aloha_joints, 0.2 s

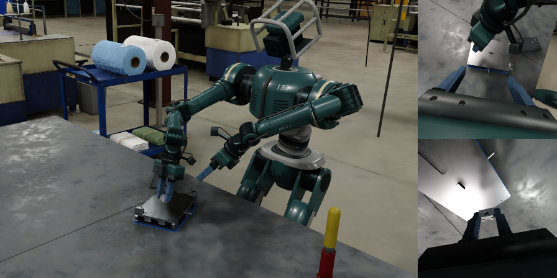R joints 71 12 -73 64 -122 81 -129, 609 -54 102, 26 4 -96, 2 100 5, 31. L joints -65 144 51 100 132 -26 -35, 518 60 208, 24 -62 -74, -94 -35 0, 90. Torso joints 372. Base. Camera 1496 991 816, -68 -65 -34, -70 72 3
[-1.131, 2.513, 0.894, 1.751, 2.309, -0.453, -0.604, 0.82, 1.247, 0.213, -1.280, 1.122, -2.123, 1.414, -2.257, 0.28, 0.372, 0.000, 0.000, 0.000]

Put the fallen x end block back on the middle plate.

[-1.131, 2.513, 0.894, 1.751, 2.309, -0.453, -0.604, 0.82, 1.248, 0.167, -1.312, 1.078, -2.128, 1.322, -2.436, 0.18, 0.372, 0.000, 0.000, 0.000]
